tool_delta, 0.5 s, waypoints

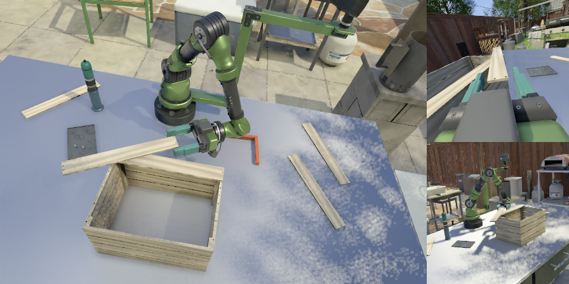R -38 648 517, -93 0 -38, -38 0 93, 64. Camera 840, 9 77 63, 99 -12 0

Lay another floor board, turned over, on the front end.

R500500500500500500463
